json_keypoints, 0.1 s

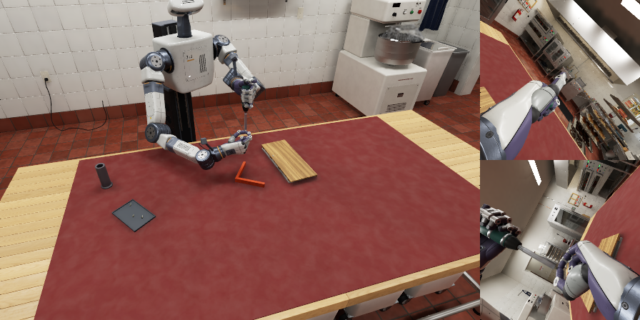R 621 -130 179, -19 92 35, 98 17 8, 0, tips 18 41 106, 19 53 108, 7 45 63, -10 43 56, -22 41 51. L 651 -200 374, 41 -91 -3, -91 -41 -3, 0, tips 66 -95 79, 22 -45 77, 5 -42 77, -11 -41 76, -30 -49 78. Base. Camera 1376 -936 833, -57 57 -59, 71 70 0
{"right": {"points": [643.6, -239.8, 137.1, 611.5, -131.2, 178.0, 631.2, -127.9, 179.7], "thumb": [18.1, 40.9, 106.0], "index": [18.9, 53.5, 107.6], "middle": [6.7, 44.7, 63.0], "ring": [-10.3, 42.5, 56.2], "little": [-21.9, 41.3, 51.2]}, "left": {"points": [601.0, -91.3, 377.0, 641.6, -204.6, 373.5, 659.8, -196.3, 374.0], "thumb": [65.8, -94.8, 79.4], "index": [21.5, -45.3, 77.5], "middle": [4.7, -42.3, 76.7], "ring": [-11.5, -41.1, 76.2], "little": [-29.7, -48.6, 78.0]}, "base": [0.0, 0.0, 0.000]}

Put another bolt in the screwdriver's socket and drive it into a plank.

{"right": {"points": [642.5, -242.2, 140.6, 610.9, -133.2, 180.9, 630.5, -130.0, 182.6], "thumb": [18.4, 45.8, 103.1], "index": [20.0, 50.2, 105.6], "middle": [6.7, 45.0, 63.3], "ring": [-10.7, 42.9, 56.6], "little": [-21.2, 41.5, 51.9]}, "left": {"points": [600.5, -91.4, 378.1, 641.2, -204.6, 374.1, 659.4, -196.4, 374.6], "thumb": [64.0, -95.7, 79.8], "index": [21.7, -45.8, 73.8], "middle": [4.7, -43.4, 73.0], "ring": [-11.5, -41.7, 73.7], "little": [-29.3, -49.2, 78.1]}}
